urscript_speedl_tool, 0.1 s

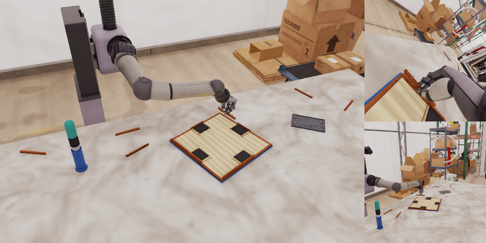R 201 863 1191, 0 100 1, 76 0 65, 2, tips 13 33 104, 20 47 106, 5 47 105, -8 35 48. Base. Camera 914, 0 61 79, 100 0 0

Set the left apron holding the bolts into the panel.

speedl(in_tool([-0.006, 0.009, 0.006, -0.03, 0.04, 0.00]), a=5)
rq_move(255)
set_thumb([0.000, 0.000, 0.000])
set_index([0.000, 0.000, 0.000])
set_middle([0.000, 0.000, 0.000])
set_ring([0.000, 0.000, 0.000])
set_base([0.000, 0.000, 0.00])
